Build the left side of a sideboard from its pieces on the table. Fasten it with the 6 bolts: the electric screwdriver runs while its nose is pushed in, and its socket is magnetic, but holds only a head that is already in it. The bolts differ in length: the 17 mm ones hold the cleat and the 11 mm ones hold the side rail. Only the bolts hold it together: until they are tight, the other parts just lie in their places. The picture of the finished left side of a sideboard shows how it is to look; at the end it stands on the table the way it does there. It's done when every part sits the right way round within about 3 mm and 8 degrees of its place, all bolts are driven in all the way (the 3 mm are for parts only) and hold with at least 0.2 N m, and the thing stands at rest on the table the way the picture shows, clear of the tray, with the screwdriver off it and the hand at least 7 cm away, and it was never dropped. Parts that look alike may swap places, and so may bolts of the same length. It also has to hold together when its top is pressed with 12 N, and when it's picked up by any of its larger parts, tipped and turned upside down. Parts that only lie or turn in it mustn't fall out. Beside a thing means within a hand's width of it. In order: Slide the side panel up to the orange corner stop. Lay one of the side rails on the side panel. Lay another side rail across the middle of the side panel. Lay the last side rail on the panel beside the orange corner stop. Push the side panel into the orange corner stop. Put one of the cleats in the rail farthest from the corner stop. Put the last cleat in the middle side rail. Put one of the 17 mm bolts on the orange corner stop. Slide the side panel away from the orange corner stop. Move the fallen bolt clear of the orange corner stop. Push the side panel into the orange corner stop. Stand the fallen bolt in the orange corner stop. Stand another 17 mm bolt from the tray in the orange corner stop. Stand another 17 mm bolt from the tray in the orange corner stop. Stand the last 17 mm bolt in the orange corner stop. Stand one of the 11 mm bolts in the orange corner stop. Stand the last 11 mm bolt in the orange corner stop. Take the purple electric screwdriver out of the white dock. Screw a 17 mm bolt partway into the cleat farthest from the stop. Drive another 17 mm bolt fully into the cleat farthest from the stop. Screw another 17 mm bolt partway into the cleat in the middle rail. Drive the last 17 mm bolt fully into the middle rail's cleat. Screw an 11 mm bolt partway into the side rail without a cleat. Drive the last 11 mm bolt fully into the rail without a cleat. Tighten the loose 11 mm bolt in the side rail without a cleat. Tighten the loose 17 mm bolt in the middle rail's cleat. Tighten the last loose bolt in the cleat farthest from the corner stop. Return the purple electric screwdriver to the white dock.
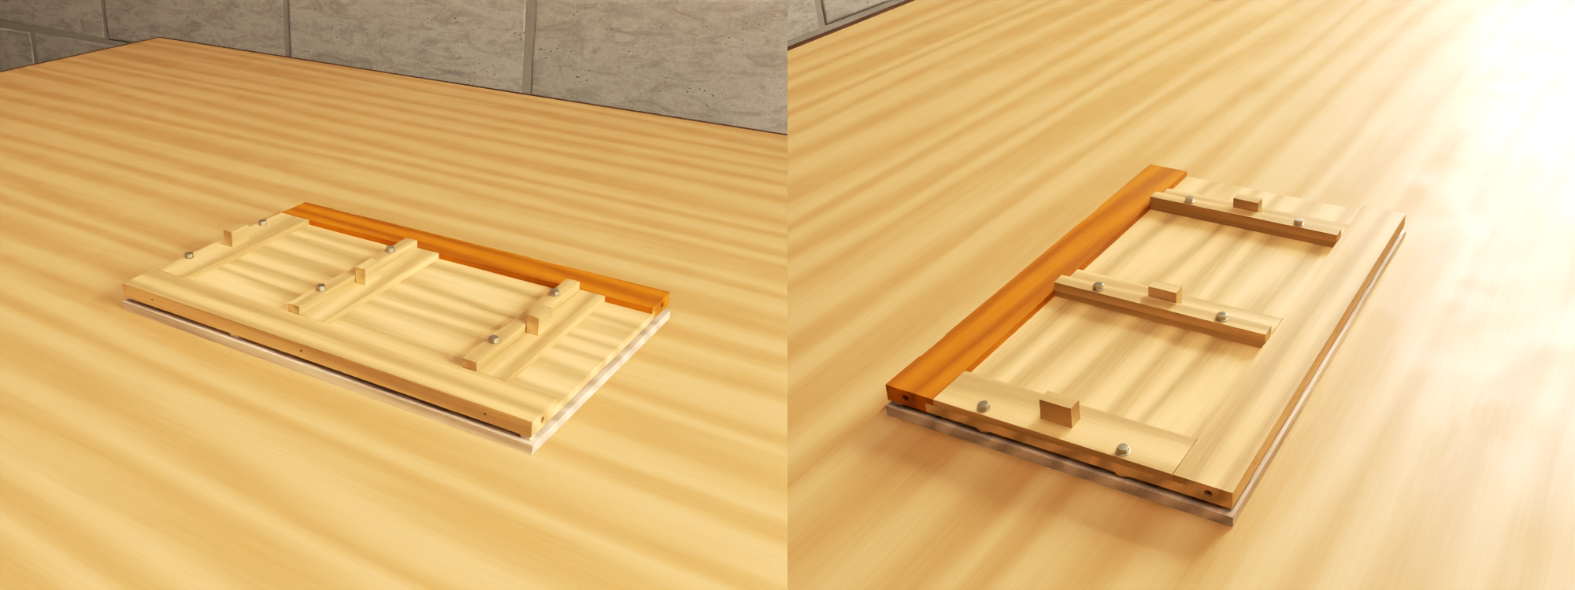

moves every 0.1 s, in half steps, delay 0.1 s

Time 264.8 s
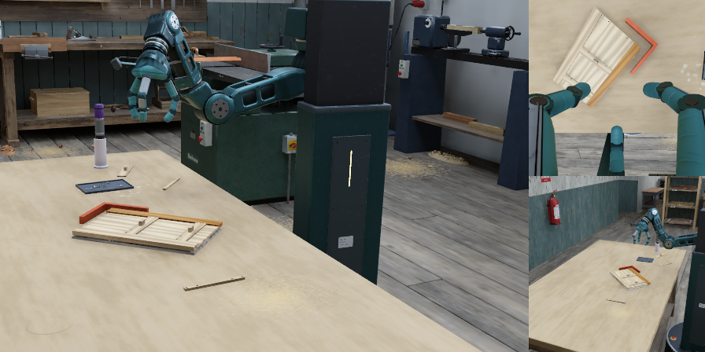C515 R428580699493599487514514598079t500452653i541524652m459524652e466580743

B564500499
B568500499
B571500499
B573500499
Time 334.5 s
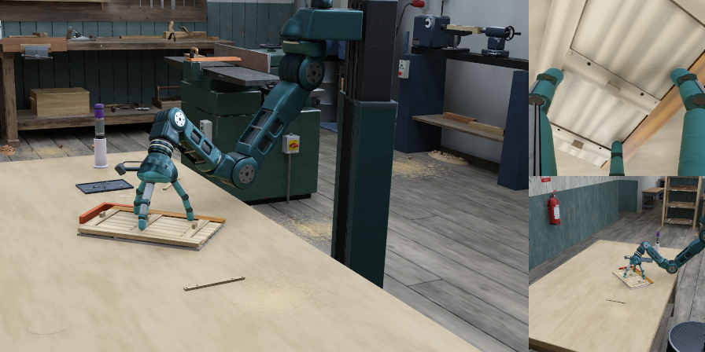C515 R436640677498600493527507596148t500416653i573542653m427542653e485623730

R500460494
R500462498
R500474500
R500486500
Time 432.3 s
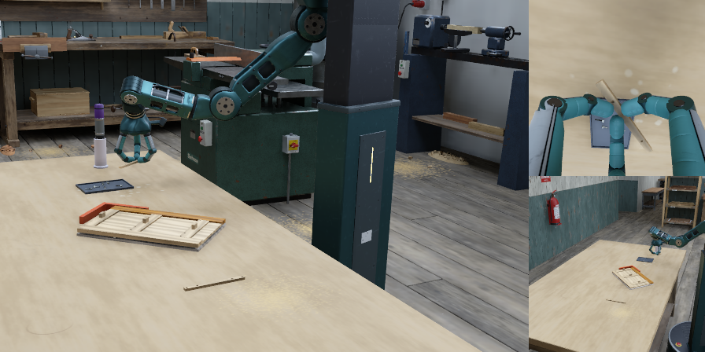C515 R407631780500600500507500400011t500486634i513508635m489506634e473583771

R497500476 B500500452
R497500474500494500500 B500500459
R495500470500494500500 B500500466
R494500468500494500500 B500500474
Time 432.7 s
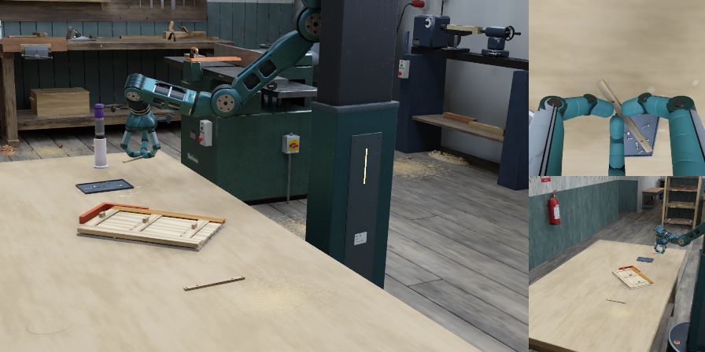C515 R408631793500600500498500400011t500486634i513508635m489506634e473582779

R494500468500494500500 B500500480
R494500466500492502500 B500500488
R494500468500494500500
R494500468500494500500
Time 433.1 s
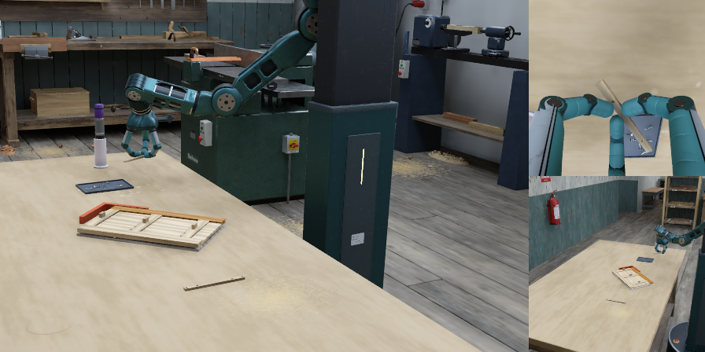C515 R409632794499600500497500400011t500486634i513508635m489506634e474581780

R495500474500494500500
R497500484
R500498492
hold
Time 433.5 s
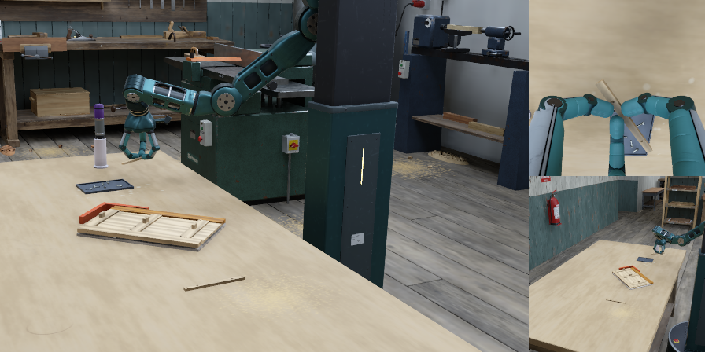C515 R408632789500600500501500400011t500486634i513508635m489506634e474581778

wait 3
R500500502
R500500500
hold
B495500500
B486500500
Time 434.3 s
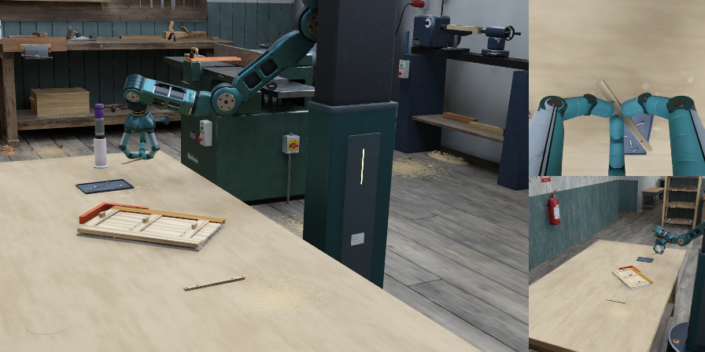C515 R408631789500600500501500400011t500486634i513508635m489506634e474581777

B475500500
B465500500
B456500501
B449500501
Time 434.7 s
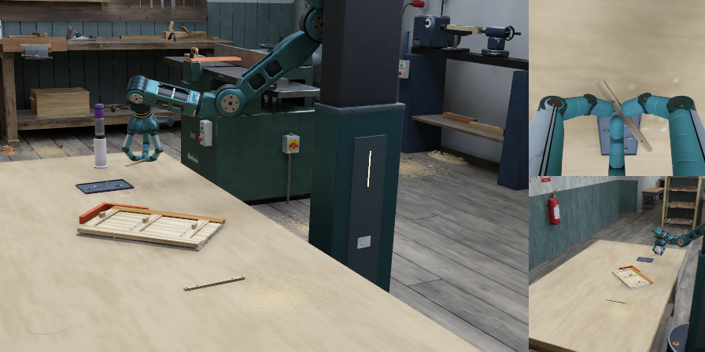C515 R412632781500600499501499400011t500486634i513508635m489506634e478581769

B442500501
B437500501
R502498498 B432500501
B430500501
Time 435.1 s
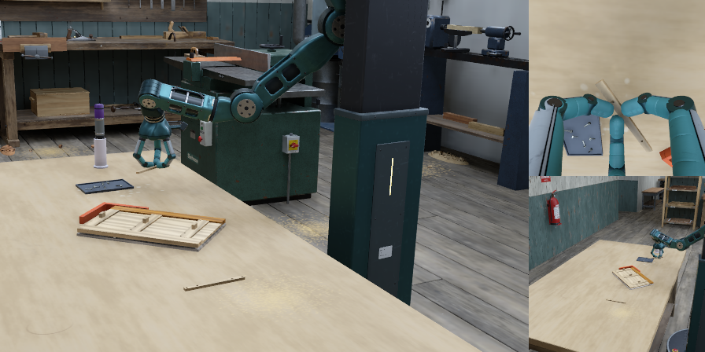C515 R425632761500600499501499400011t500486634i513508635m489506634e491581749

B429500501
R500500500 B429500501
B432500501
B436500500
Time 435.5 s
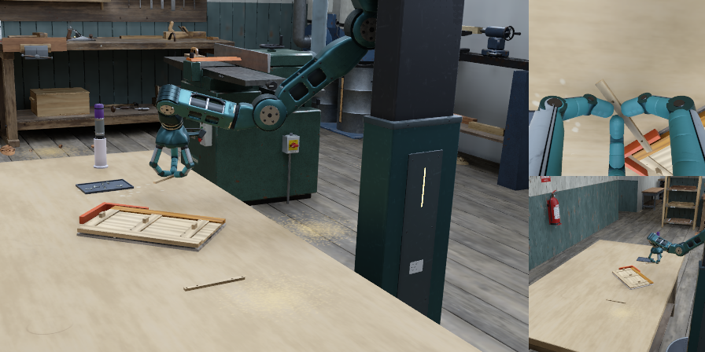C515 R441631735500600500501500400011t500486634i513508635m489506634e506581724

B442500500
B448500500
B457500501
B466500501
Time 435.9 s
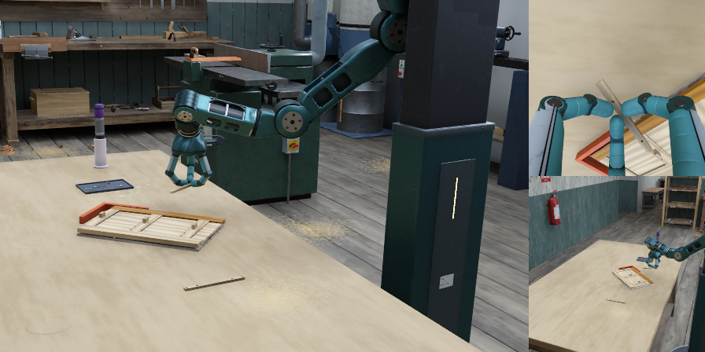C515 R454631713500600500501500400011t500486634i513508635m489506634e520581703

B476500500
B485500500
B495500503
R498502492500498500500 B500500515
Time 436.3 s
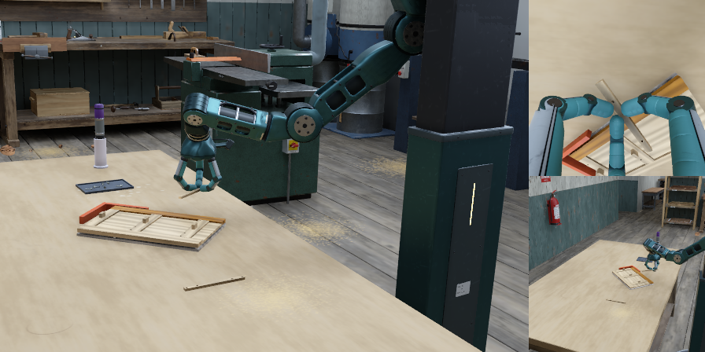C515 R460631703500600500501500400011t500486634i513508635m489506634e526581693

R495502470500492500500 B501500533
R493500442500488500500 B500500550
R496498428500486500500 B500500559
R501498442500490500500 B500500557
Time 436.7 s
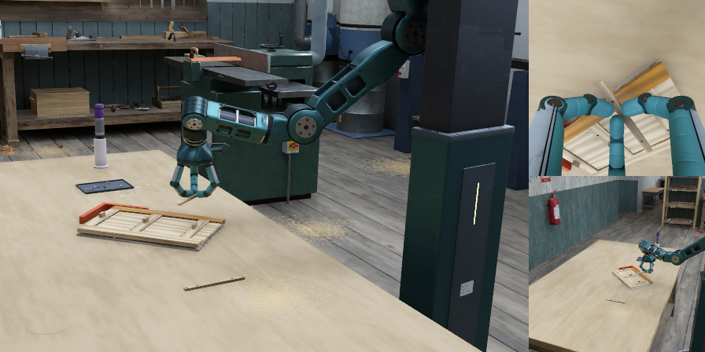C515 R458632686500600499514499401011t500486634i513508635m489506634e525580684

R501500478 B500500547
R497500520500504500500 B500500530
R493500552500510500500
R493500568498512500500
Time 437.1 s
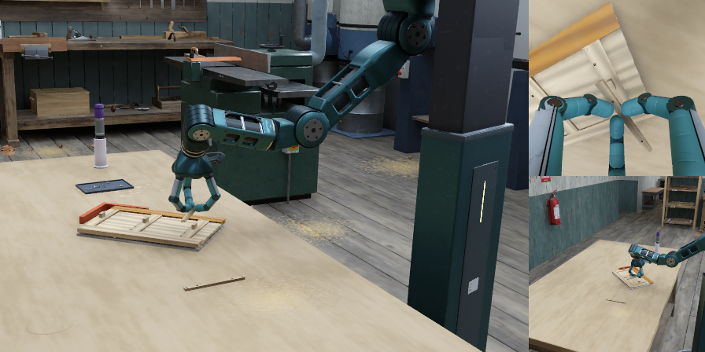C515 R460631661500600500531500405011t500486634i513508635m489506634e526579670

R495500560498512500500
R498500538500508500500
hold
R500500504
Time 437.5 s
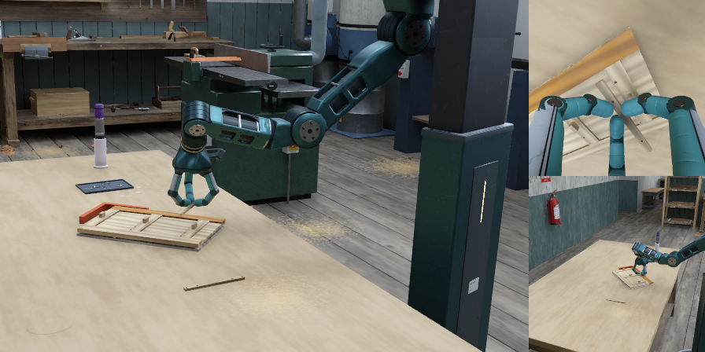C515 R458631672500600499524499403011t500486634i513508634m489506634e525581676

R500500500
hold
hold
hold
hold
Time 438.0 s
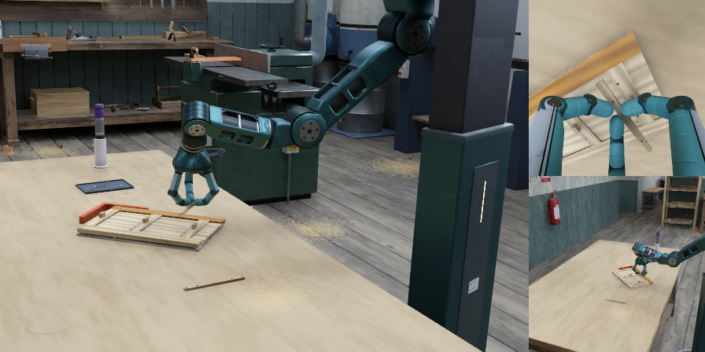C515 R458631673500600500523500403011t500486634i513508634m489506634e525581676

R500502500
R500508500
R500516498
R502526496
R502528496
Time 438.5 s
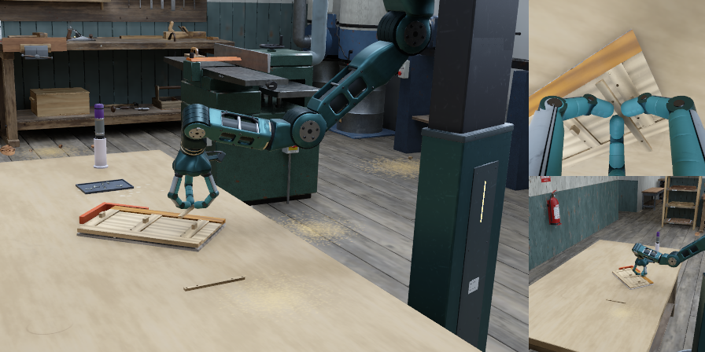C515 R458634672500600500523500403011t500486634i513508634m489506634e525581676

R502526498
R500518498
hold
hold
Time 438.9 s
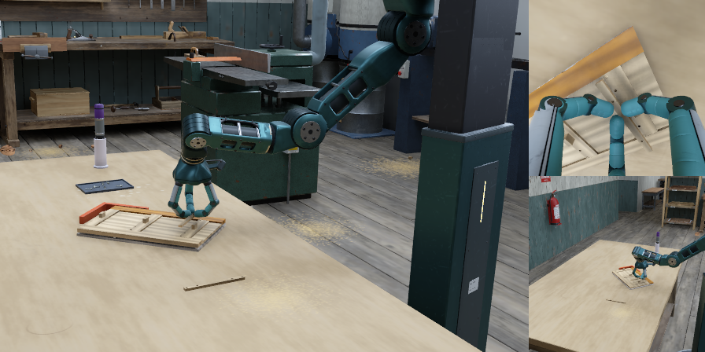C515 R459639672500600500523500403011t500486634i513508635m489506634e526581676

hold
R500500500
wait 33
R502504500t500500501i498499499m501499499
R502512500t500499501
R504518498502502498500i499499500m499500500
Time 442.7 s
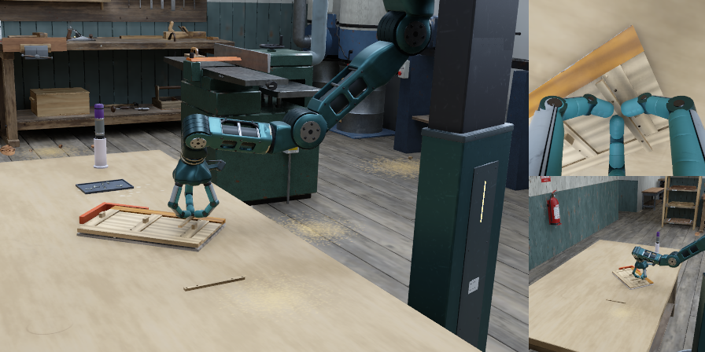C515 R459639672500600500523500403011t500486634i513508635m489506634e526581676

R504518498502504498500t500498500
R502514498t500498501i500500501m499501501
R500512500t500500501i499499500m501500501
R500508500
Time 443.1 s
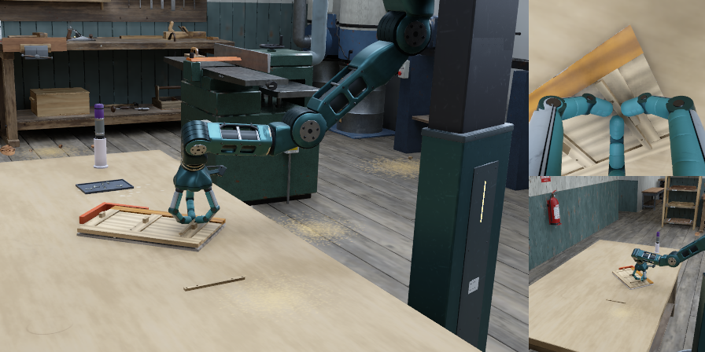C515 R459643671501600501522500402013t500484635i513508635m488507635e525581676

R500506500
R502506502t500501500
hold
hold
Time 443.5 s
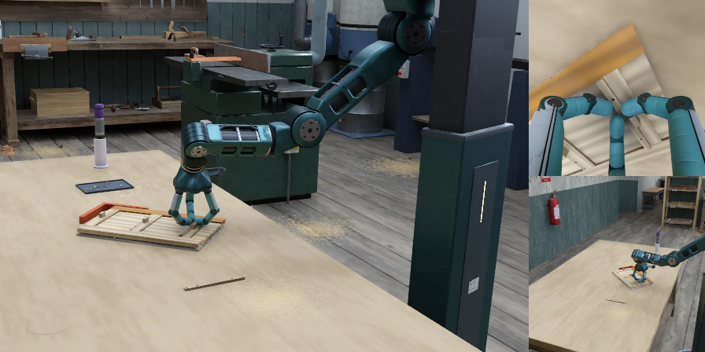C515 R459643671500600500522500402011t500485636i513507635m489506634e525580675

R504506502
R504506500
R502504498
hold
R500504500
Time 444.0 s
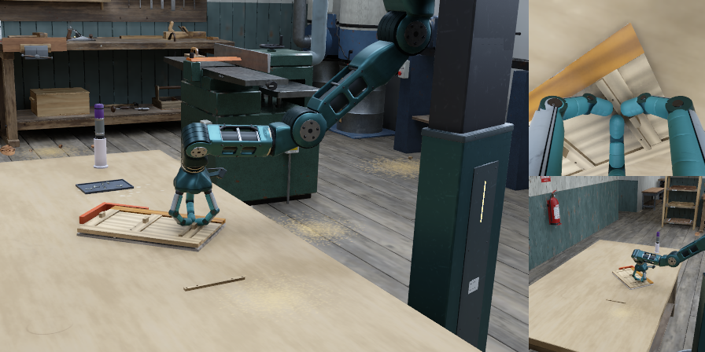C515 R459644671500600500522500402011t500485636i513507635m489506634e525580675

hold
R500504504
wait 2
R502504502
Rt500498500i501501500m497502502
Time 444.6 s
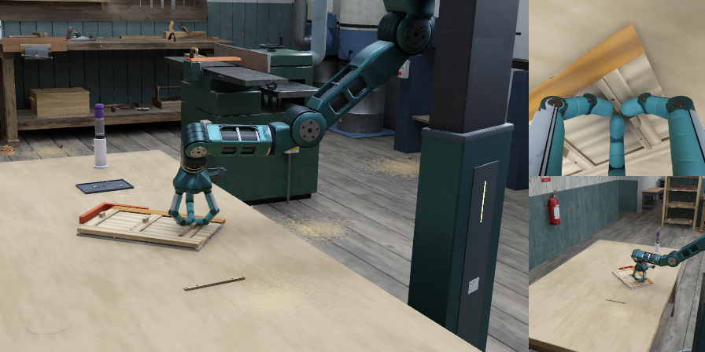C515 R459644671500600500522500402011t500486636i513508635m489506634e525580675

Rt500495501i503502501m494503503
Rt500494501i505503501m493504503
Ri504502501
Rt500498500
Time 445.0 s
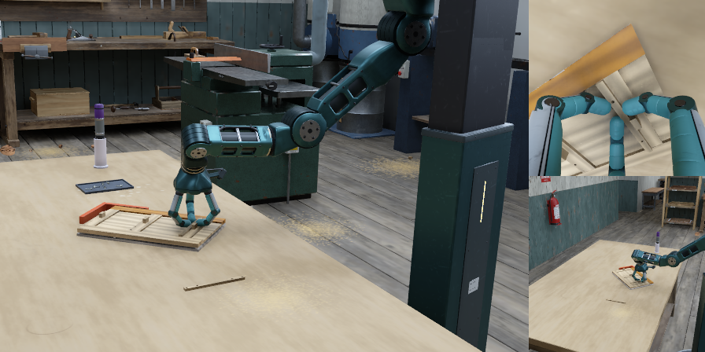C515 R459644671501600500522500402019t500482636i515509636m485509636e525580676

Ri502501501
Ri502501502
hold
Ri502501501
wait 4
Rt500499500i502501501
hold
hold
hold
R500494498
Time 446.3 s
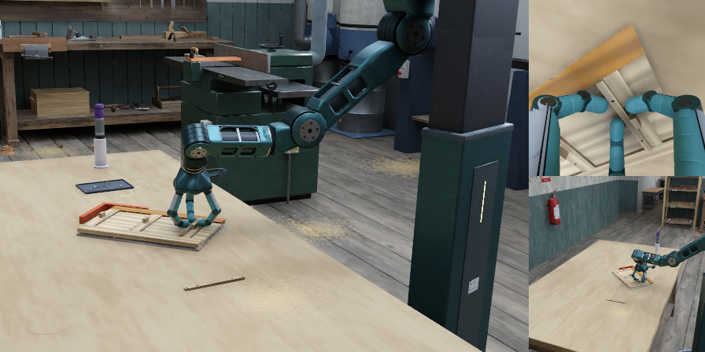C515 R459644671501600500522500402025t500479636i518511636m482510637e525580676

R500484498
R500468494
R499452486i499500500
R497444480
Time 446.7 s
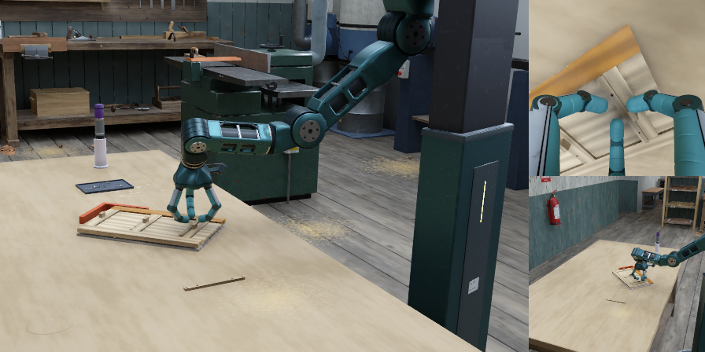C515 R459639670501600500522500402026t500479636i519511637m482510637e525581675

R497452482i499499499
R499466488
R500484494
hold
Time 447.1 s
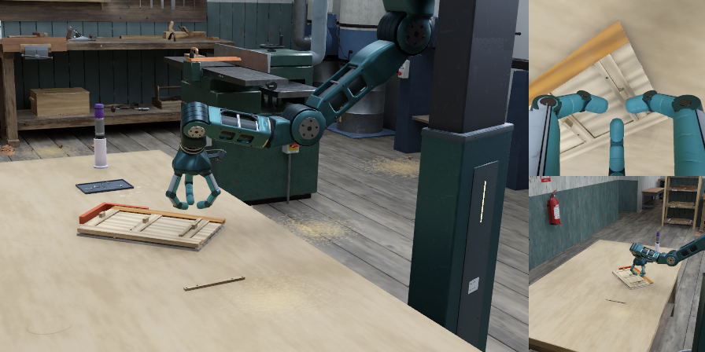C515 R459630667500600501522500402025t500479636i518511636m482510637e524579673

R500500500
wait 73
R500498498
R499496488498496500500
R499490474498488500500
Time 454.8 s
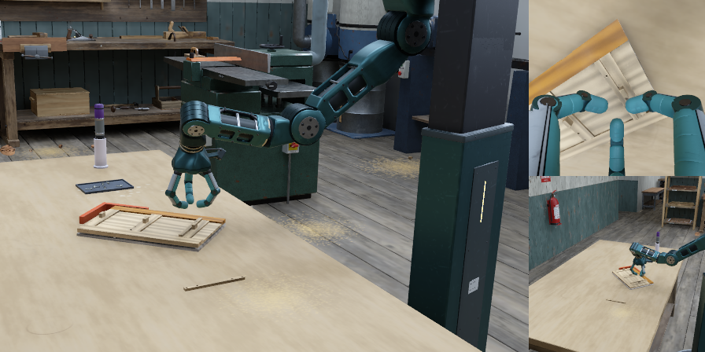C515 R459630667501600500522500402025t500479636i518511636m482510637e524578673

R498482456498480500500
R499474438498474498500
R500470424498468498500
R502466418496464498500
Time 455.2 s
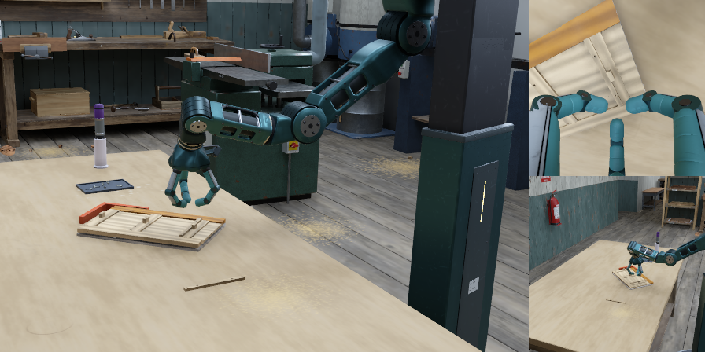C515 R459626656501600499537498407025t500479636i518511636m482510637e524576669

R506466416496464498500
R508462416496464498500
R512462415498464498500
R514462415498464500500
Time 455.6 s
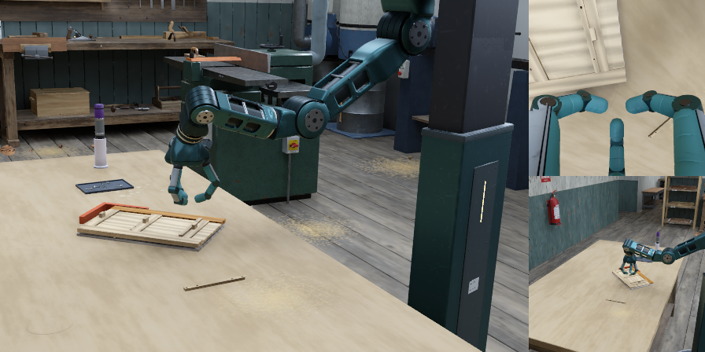C515 R460619639503600497560496420025t500479636i518511636m482510637e524572661

R518464417498464500500
R520464419498464500500
R522464419498464500500
R526464419498462502500
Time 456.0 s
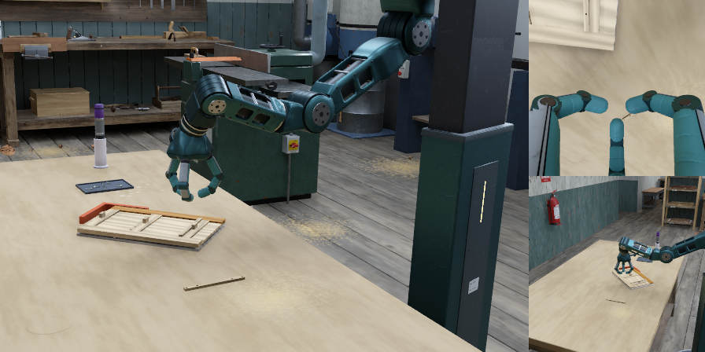C515 R464611621504600498579495438025t500479636i518511636m482510637e526567652

R528464419498462502500
R532464420500464502500
R534464422500464502500
R536466422500464502500
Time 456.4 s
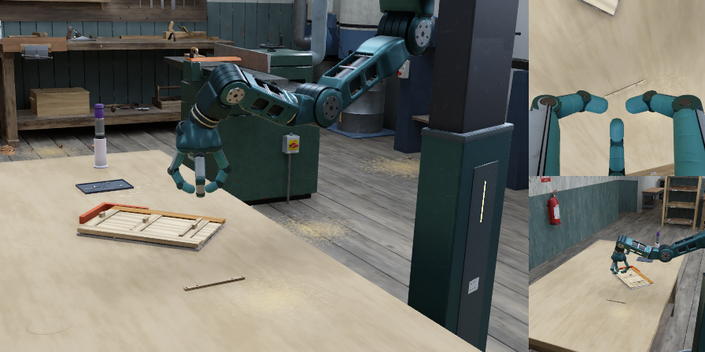C515 R470603604503600499592496462025t500479636i518511636m482510637e530562644

R538466424500464504500
R538466428500466504500
R537468434498468504500
R531474446500474502500
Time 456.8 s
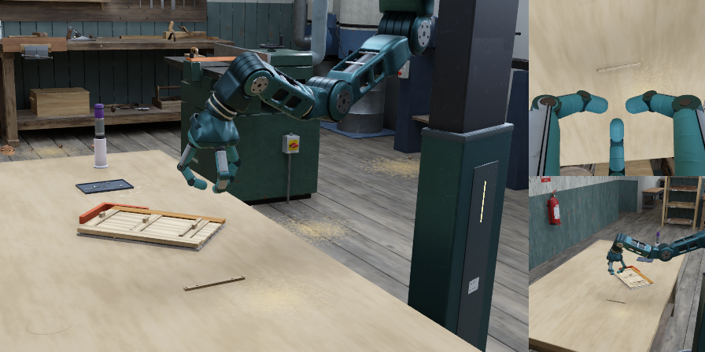C515 R478596588501600500599499487025t500479636i518511636m482510637e535557636

R522484465500482502500
R513490479500490500500
R506496492498496500500
hold
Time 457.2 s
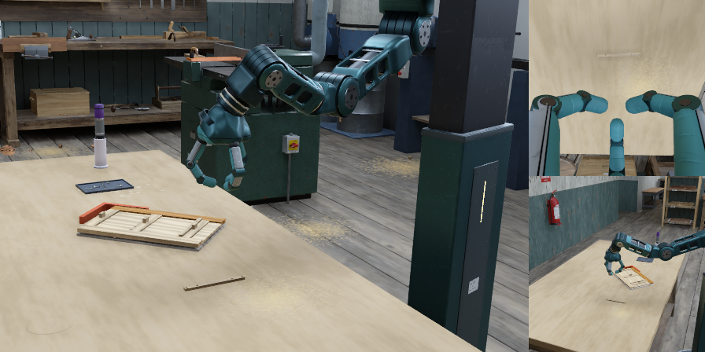C515 R482593582500600500600500498025t500479636i518511636m482510637e538554632

R500500502
hold
hold
hold
R500506500
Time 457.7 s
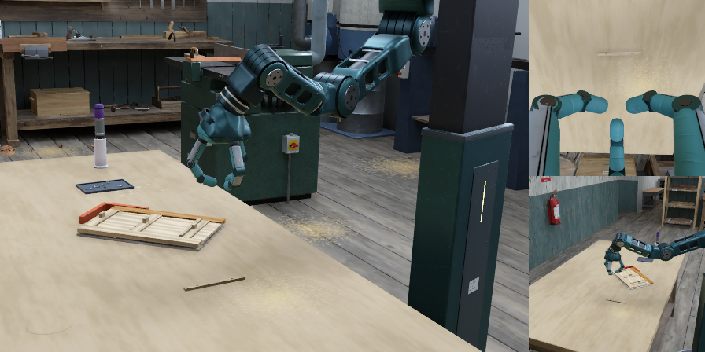C515 R482593582500600499600500499025t500479636i518511636m482510637e538554632

R500518500e500516500
R500534500e500534500
R500546500e500548498
R500552500e500556498
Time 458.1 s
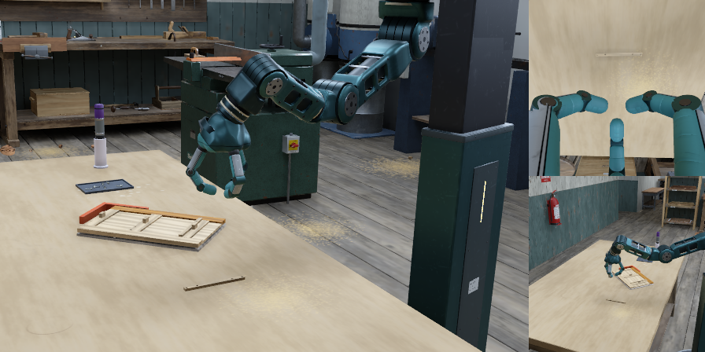C515 R482598582500600499600500499025t500479636i518511636m482510637e538558632

R500560500e500564498
R500568500e500570498
R500570500e498576496
R500566500e496578496
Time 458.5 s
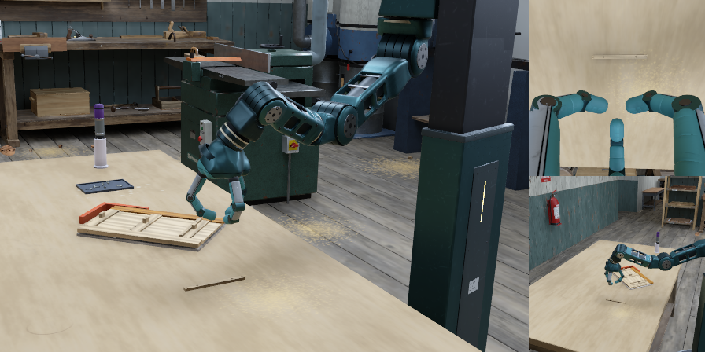C515 R482612582500600499600500499025t500479636i518511636m482510637e538569633

R500562500e496578494
R500554500e494572492
R498544500e494564490
R498530498e491552488
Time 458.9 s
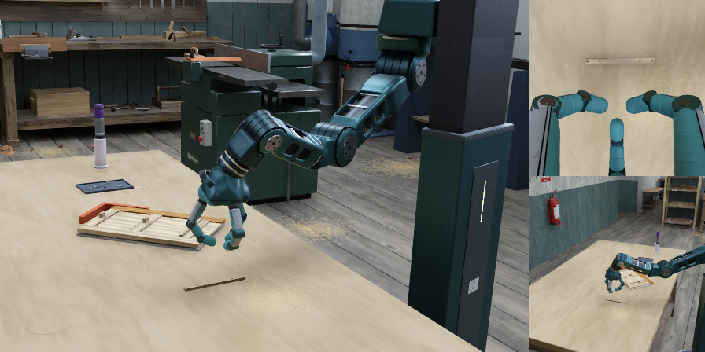C515 R483624582499600499600500499025t500479636i518511636m482510637e539582634

R498516498e494536490
Re494520490
hold
hold
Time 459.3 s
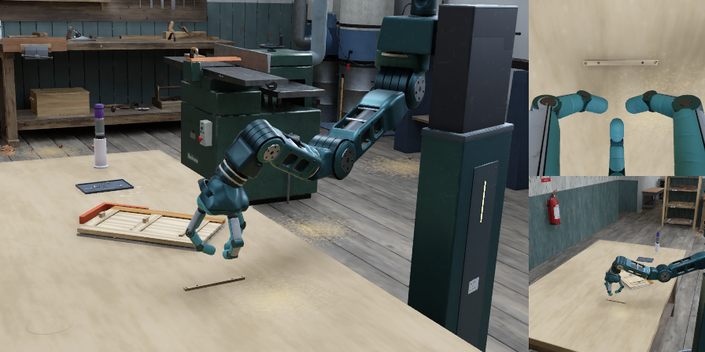C515 R482628581500600499600500498025t500479636i518511636m482510637e538588633

hold
hold
hold
hold
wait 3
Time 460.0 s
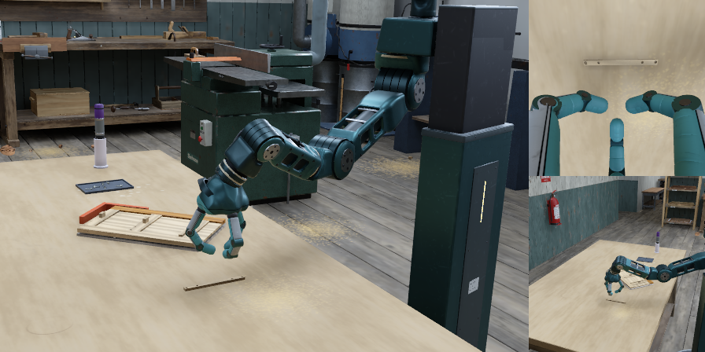C515 R482627581500600499600500498025t500479636i518511636m482510637e538588632

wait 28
R502500496496504500500
R501500488490510498500
R501500478480520497500
R497500470472528497500t500501500
R496500466468532498500
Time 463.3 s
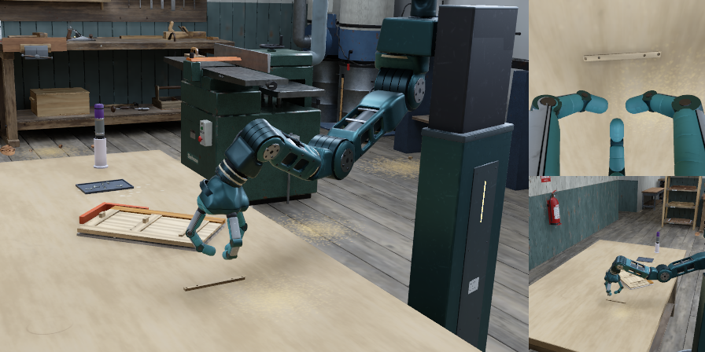C515 R482627579501600492600499491025t500479636i518511636m482510637e538588633

R494502466466534496500
R492502464464538494500
R488500463462540494500i499500500
R484500461460542494500
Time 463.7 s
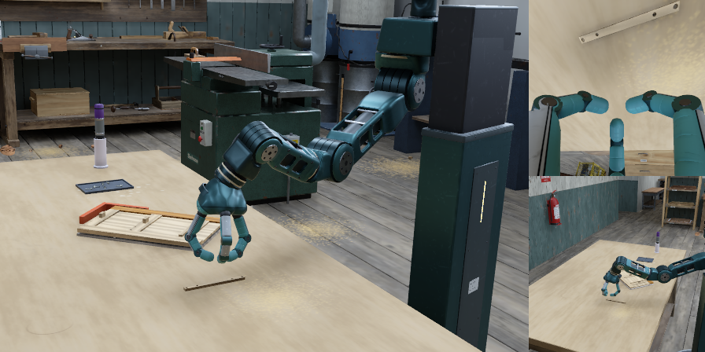C515 R481628571499595468594490468025t500479636i518511636m482510637e537590634

R480502463458546492500
R476500465455550490500
R472498467453552488500t500501500m501500499
R467492474451554488500
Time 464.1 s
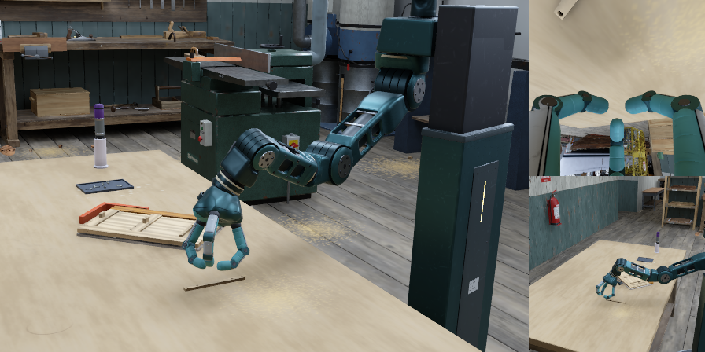C515 R477627562489581443578472445024t500479636i518510636m482510637e537593635

R465488480451554488500
R461482486451556486500
R462478492451556484500i499499500
R460478502451556484500t500501499i498499499m502499499
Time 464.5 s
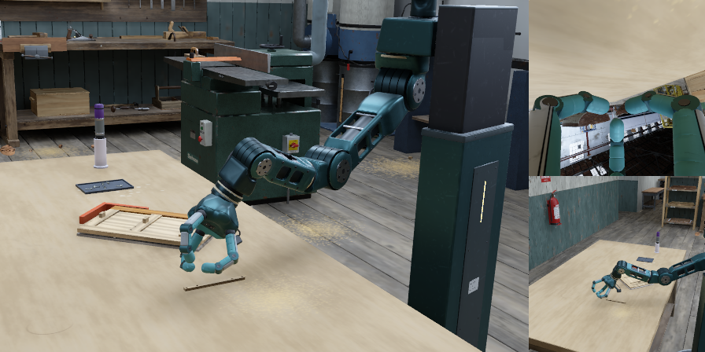C515 R469624557469560426550444434023t500480636i518510636m483510636e537596637

R460484508453556484500t500501500i499500500m501500500
R459490514453558482500
R459496522455558480500t500500501
R461502528455556478500
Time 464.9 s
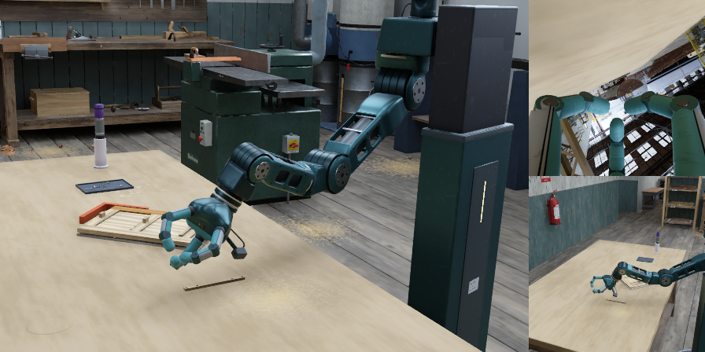C515 R460620558444539427515418444021t500481636i517510636m484509636e537598639

R462502534455556480500
R466504538457558478500
R470504542457558476500
R476506545457558476500
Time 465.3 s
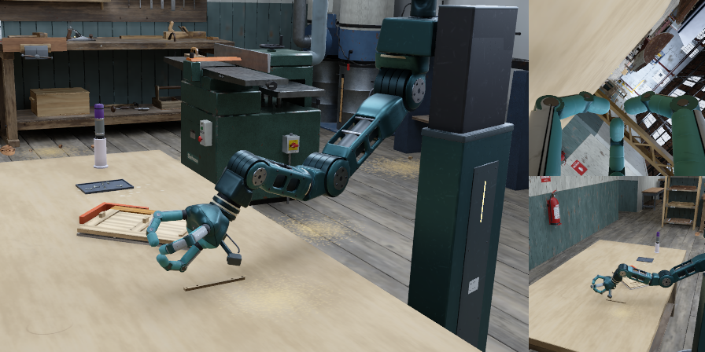C515 R451620565422529444484405474021t500481637i517510636m483510636e536601641

R480512547459556476500
R484516549459556474500
R488518551459558472500
R496522550461558472500
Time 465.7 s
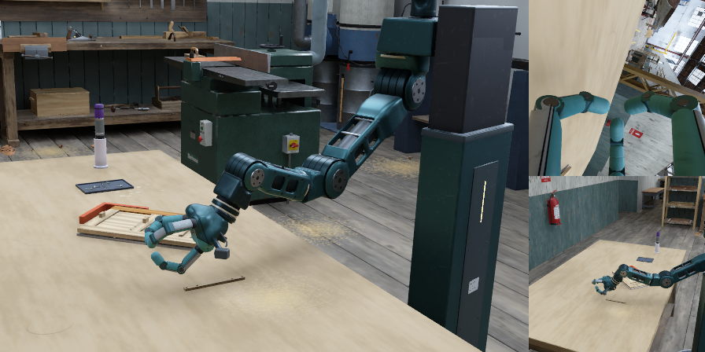C515 R446623576410531471464408514021t500481637i517510636m483510636e536602643

R502528548461556472500
R510530544460556470500
R516530541460558470500
R522526537462558468500
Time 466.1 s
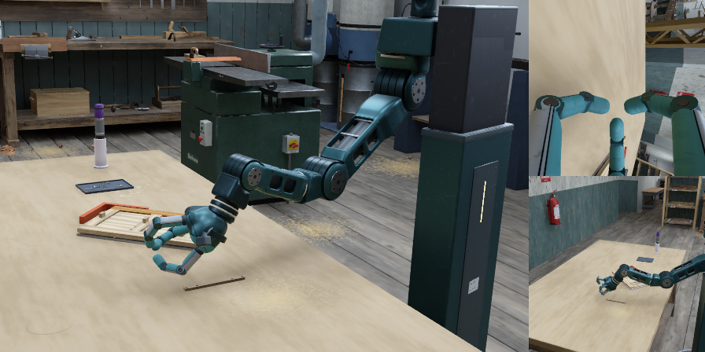C515 R446629586411546497460427555021t500481637i517510636m483510636e535604644

R528526533462556468500
R531520526462556466500
R537522524464554466500
R539516516466554466500
